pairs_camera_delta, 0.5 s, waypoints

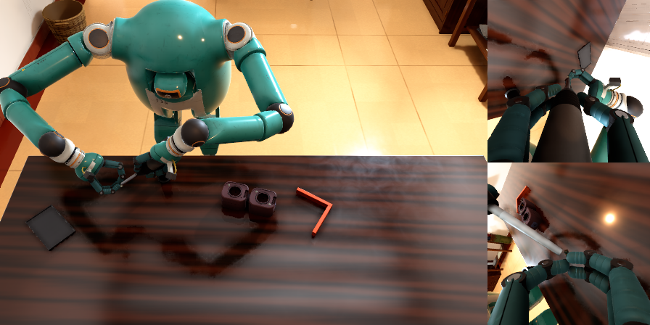R -385 70 1286, 68 52 52, -63 78 4, 0, tips 0 -8 129, 12 5 130, -12 6 131. L -290 21 1194, -70 42 58, -69 -20 -69, 24, tips 0 20 145, 12 -19 147, -12 -23 147. Base. Camera 1935, 1 -64 -77

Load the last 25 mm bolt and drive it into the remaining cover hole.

R: position x=+3 y=-2 z=-2 thumb thumb_x=+0 thumb_y=+2 thumb_z=-1 index index_x=+0 index_y=-2 index_z=-1 middle middle_x=+0 middle_y=-3 middle_z=-2 | L: position x=+0 y=-1 z=-1 rotation rx=+0.0 ry=+0.0 rz=+0.0 grip=-15 thumb thumb_x=+0 thumb_y=-18 thumb_z=-8 index index_x=+0 index_y=+15 index_z=-6 middle middle_x=+0 middle_y=+17 middle_z=-6 | base forward=+0 left=+0 turn_left=+0.0
